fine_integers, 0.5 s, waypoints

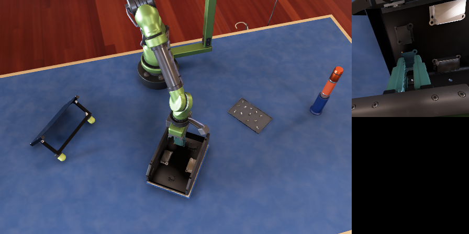R 356 -3 43, 0 0 -100, 81 -58 0, 17. Camera 962 -178 1086, -55 15 -82, 26 97 0
35616,-295,4257,27945,14313,-30,1695

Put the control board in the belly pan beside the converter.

35621,-217,3559,27929,14324,-26,1091
